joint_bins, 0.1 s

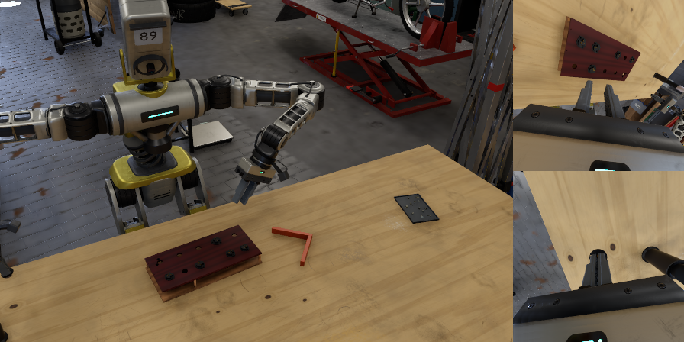R joints 79 106 -95 103 -81 75 -94, 266 -512 863, 0 16 -99, 100 -2 -1, 2. L joints 89 62 -90 119 -73 63 63, 380 131 952, 0 -53 -85, 16 -84 52, 23. Torso joints 383. Base. Camera 1405 -361 1794, -74 39 -55, 47 88 0

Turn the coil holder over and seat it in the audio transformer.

128 127 130 134 139 128 142 0 118 133 133 128 141 117 102 53 128 128 128 128
